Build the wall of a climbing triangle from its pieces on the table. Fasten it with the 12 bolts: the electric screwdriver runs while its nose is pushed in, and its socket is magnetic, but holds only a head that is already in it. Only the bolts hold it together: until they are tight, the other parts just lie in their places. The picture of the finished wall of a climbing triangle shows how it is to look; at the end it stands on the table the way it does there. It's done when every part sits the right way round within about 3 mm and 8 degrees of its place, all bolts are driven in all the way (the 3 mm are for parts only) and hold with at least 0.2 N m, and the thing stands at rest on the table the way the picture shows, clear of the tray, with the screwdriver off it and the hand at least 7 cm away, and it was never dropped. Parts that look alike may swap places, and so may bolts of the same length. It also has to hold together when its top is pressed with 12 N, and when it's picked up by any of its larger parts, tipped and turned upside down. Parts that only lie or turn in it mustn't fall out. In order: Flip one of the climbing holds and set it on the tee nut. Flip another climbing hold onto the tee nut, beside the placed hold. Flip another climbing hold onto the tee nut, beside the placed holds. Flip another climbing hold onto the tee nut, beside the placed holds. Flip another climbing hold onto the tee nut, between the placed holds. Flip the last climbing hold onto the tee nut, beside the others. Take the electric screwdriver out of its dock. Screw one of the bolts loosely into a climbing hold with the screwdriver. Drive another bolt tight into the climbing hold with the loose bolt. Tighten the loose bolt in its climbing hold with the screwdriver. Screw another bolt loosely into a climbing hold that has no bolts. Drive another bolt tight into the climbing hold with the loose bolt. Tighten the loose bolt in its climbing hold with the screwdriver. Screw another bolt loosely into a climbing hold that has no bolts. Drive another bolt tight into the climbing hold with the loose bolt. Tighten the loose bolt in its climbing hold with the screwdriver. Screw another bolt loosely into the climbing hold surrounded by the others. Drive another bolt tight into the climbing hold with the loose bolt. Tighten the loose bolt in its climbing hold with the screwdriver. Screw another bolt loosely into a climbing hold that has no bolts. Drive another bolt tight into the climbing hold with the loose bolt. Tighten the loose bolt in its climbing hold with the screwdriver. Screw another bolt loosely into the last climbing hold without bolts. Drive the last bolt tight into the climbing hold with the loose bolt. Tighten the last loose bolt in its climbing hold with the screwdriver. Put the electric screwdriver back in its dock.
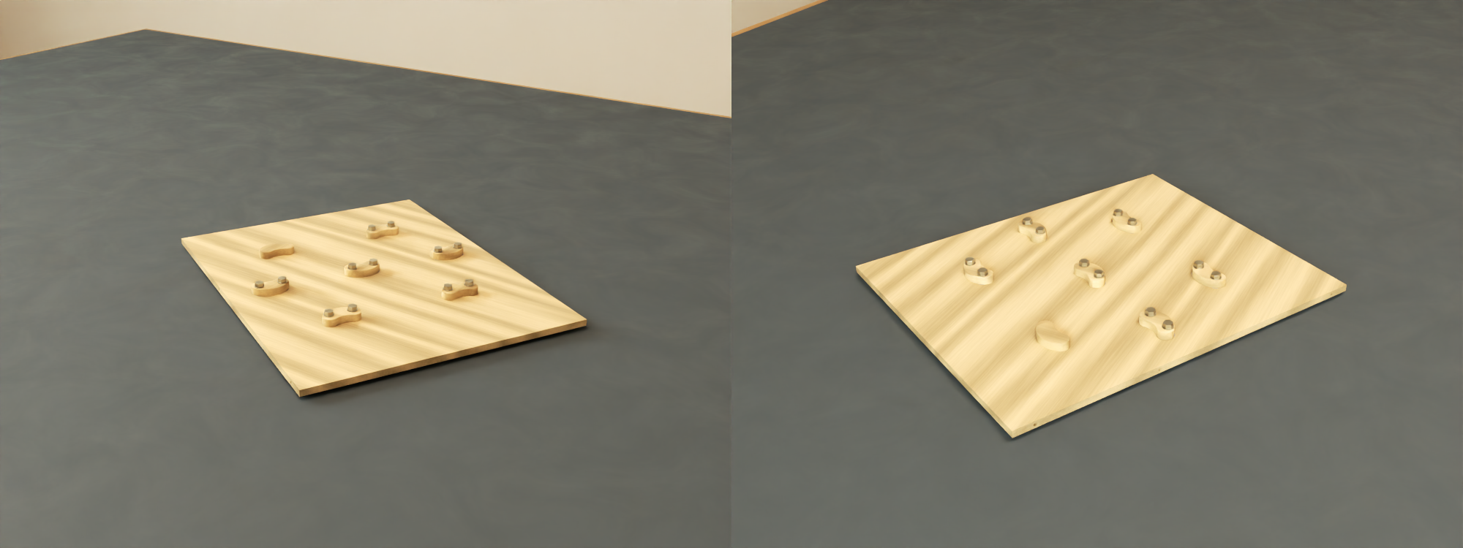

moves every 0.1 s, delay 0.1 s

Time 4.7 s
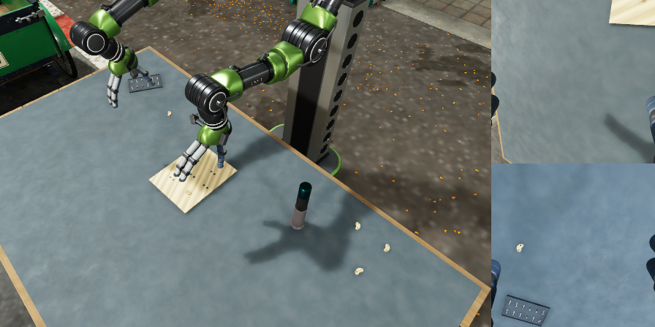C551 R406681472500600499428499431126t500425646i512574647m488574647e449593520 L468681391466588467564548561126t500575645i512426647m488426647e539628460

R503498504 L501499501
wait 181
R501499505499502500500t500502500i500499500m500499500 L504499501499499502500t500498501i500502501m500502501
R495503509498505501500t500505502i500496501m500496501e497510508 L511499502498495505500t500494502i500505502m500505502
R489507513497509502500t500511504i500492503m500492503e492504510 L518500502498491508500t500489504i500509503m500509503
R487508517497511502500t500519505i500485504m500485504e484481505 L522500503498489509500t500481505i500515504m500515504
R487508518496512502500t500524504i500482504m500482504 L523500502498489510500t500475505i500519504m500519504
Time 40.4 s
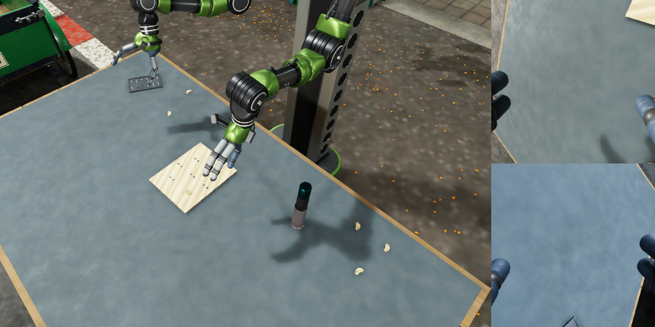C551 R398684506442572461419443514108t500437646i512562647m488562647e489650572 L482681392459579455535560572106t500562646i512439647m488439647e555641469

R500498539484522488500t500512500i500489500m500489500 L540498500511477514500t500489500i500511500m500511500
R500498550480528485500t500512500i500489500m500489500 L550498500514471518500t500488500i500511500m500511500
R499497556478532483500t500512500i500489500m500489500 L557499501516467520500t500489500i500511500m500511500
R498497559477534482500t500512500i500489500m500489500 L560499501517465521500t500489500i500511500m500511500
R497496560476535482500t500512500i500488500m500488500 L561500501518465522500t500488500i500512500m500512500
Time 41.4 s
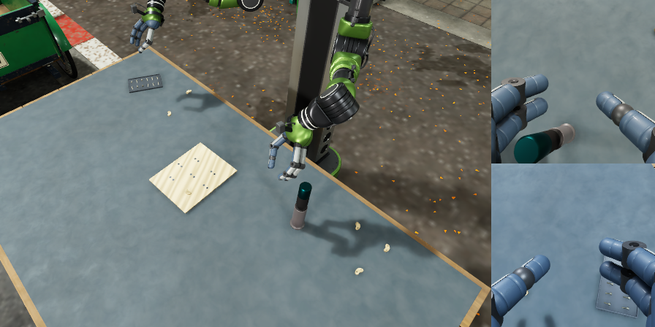C551 R396682546444575465452504587040t500472646i512529647m488529647e503653583 L522681391458577452445520581038t500528646i512472647m488472647e579650484

R498497562476536482500t500504500i500494500m500494500 L562500500517464522500t500486495i500511497m500511497
R498498562476535482500t500503499i500498499m500498499 L562500500518463522500t500479492i500517495m500517495
R498497561476535482500t500507498i500495499m500495499 L562500500518463522500t500483494i500514496m500514496
R498497559477534482500t500511496i500492497m500492497 L562501501518463522500t500508504i500496502m500496502
R497497556478532483500t500509497i500493498m500493498 L563501502517464522500t500515506
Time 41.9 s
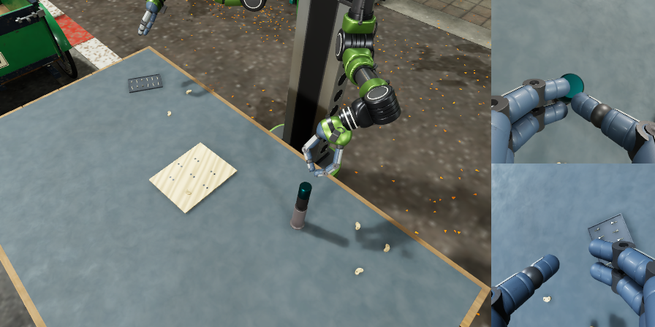C551 R395681569447577466501541591024t500481644i512521646m488521646e508653584 L546681390459577451412482545000t500506639i512490643m488490643e585652495

R497497547482527486500t500495502i500501501m500501501 L563501501517464521500
R498498536486521490500 L563500501517464521500
R499498523491514494500 L560500500517465520500
L556500500516467520500
Rt500499500 L547499500513472516500
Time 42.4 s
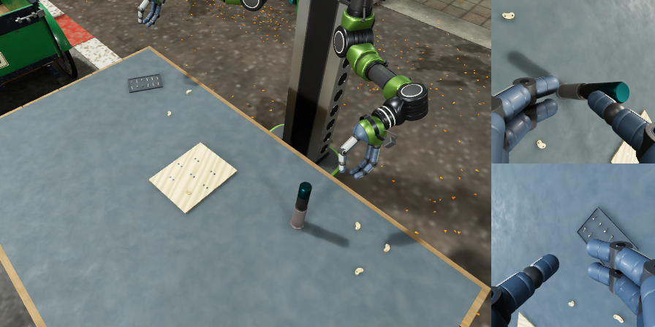C551 R395680585448578465535557575025t500478646i512520647m488520647e508653584 L570681390461578451412452494025t500522645i512479646m488479646e586653502

L537499500510478513500
L524499500506486508500
hold
hold
hold
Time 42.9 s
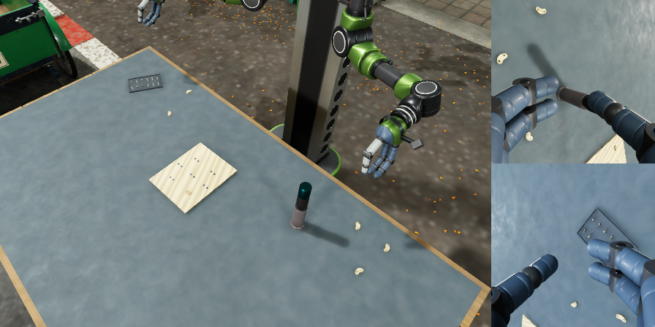C551 R395680585448578465537557574026t500478645i512521647m488521647e509653583 L582681389462578450425442468025t500522645i512479646m488479646e585653503

hold
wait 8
Re499505500 Le500505500
L501499501
Re498513501 Le501513499
Re498516501 L501498500e501516498
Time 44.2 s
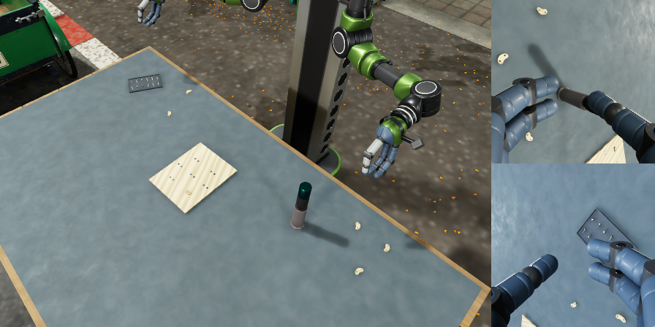C551 R395680585448578465536557574026t500478645i512521647m488521647e509654583 L582681389462578450425443468025t500522645i512479646m488479646e585654504

Re497520501 Le501520497
R501498501e496522502 Le501522497
Re496524502 Le501524497
Re495526502 L500499501e502526496
Re494528503 Le502528495
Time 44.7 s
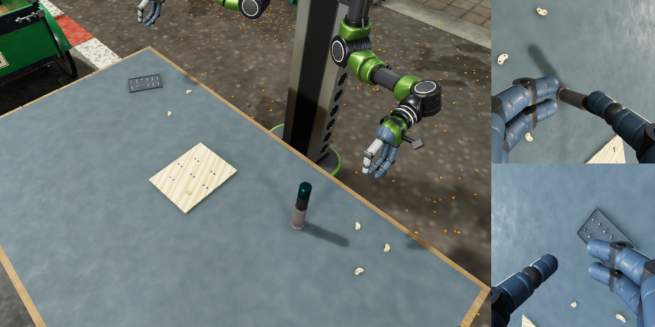C551 R395680585448578465536557574026t500478645i512521647m488521647e508661584 L582681389462578450425443467026t500522645i512479646m488479646e586661503

Re493529503 Le503529494
Re491530504 Le503530492
Re490531504 L501499501500500500500e504531491
Re489532505 Le504532490
Re487538506 L501500501e505538488
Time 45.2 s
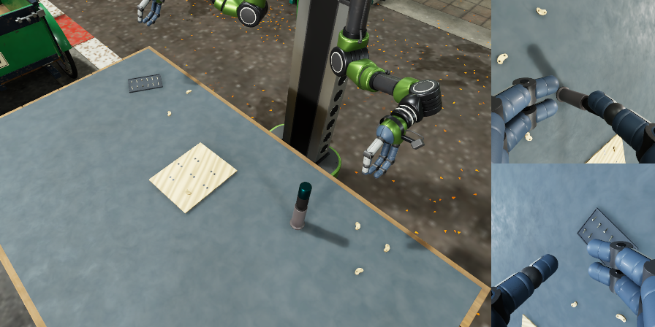C551 R395680585448578465536557574026t500478645i512521647m488521647e506670585 L582681389462578450425443468026t500522645i512479646m488479646e586670501

Re484546507 Le506546485
Re481554508 Le507554482
Re478561510 Le508561479
R500501500e475567511 Le510567476
Re472573512 Le511573474
Re470577513 L501501501e512577471
Re468580514 Le512580470
Re467583514 Le513583468
Re467584514 Le513584468
Re466584514 Le513584468
Re466584514 Le513584468
Re466584514 Le513584468
Re466584514 Le513584468
Re466584514 Le513584468
Re466584514 Le513584468
Re466584514 Le513584468
Re466584514 Le513584468
Re466584514 Le513584468
Re466584514 Le513584468
Re466584514 Le513584468
B500499500
B500491500
B499476500
R499502503500500499500 B498461501
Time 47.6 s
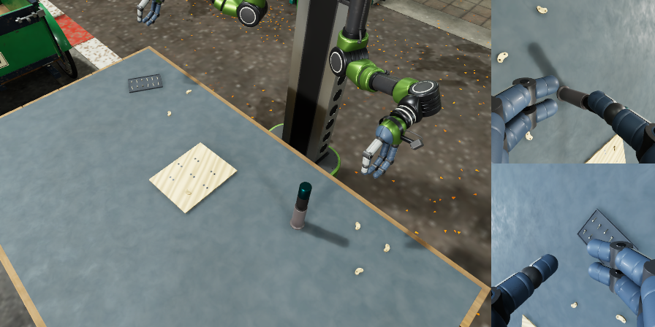C551 R394679586448578466536557574026t500478645i512521647m488521647e505670585 L581682390462578451425443467026t500522645i512479646m488479646e585670502

B498453501
B499455500
B499465500
B499481500
hold
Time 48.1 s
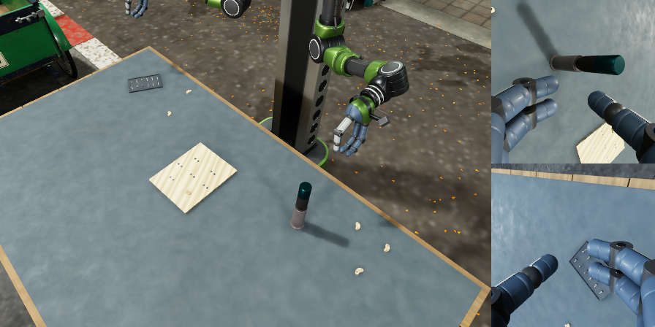C551 R377682604449579465537557573026t500478645i512521647m488521647e491670601 L565680409463578450424443468026t500522645i512479646m488479646e571670518

hold
hold
hold
hold
hold
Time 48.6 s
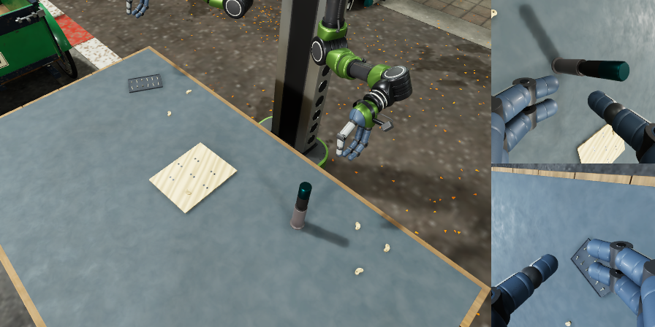C551 R380680602448578466537556574026t500478645i512521647m488521647e490670602 L567682406462578450425443467026t500522645i512479646m488479646e571670518

hold
hold
hold
hold
hold
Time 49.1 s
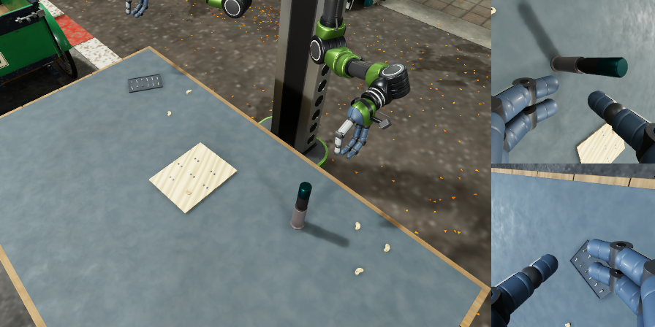C551 R379680603449578465537557574026t500478645i512521647m488521647e490670602 L567681407462578450425443467026t500522645i512479646m488479646e571670519

hold
hold
hold
hold
hold
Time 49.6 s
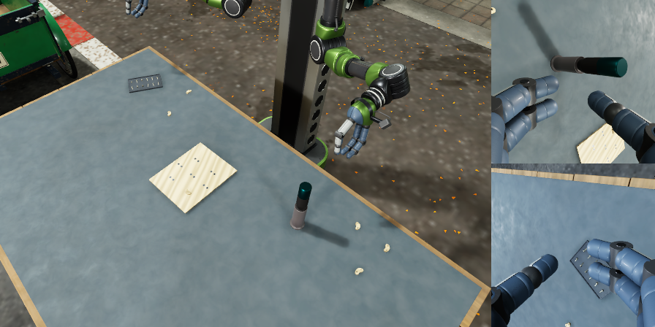C551 R379680603449578465537557574026t500478645i512521647m488521647e490670602 L566681407462578450425443467026t500522645i512479646m488479646e571670519

hold
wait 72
L497501500500501500500
L489503500501502500500
L478507499503505499500
L464511498504508499500
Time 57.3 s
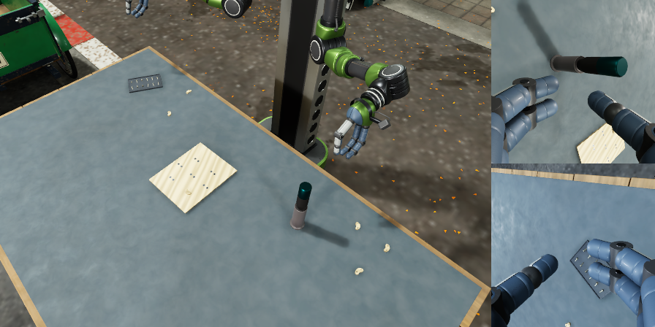C551 R379680603449578465537557574026t500478645i512521647m488521647e490670602 L566682407462578451425443468026t500522645i512479646m488479646e571670518

L451515497505511498500
L441516499506513498500
L436517501506514497500
L433517505507514497500
L433518508506514497500
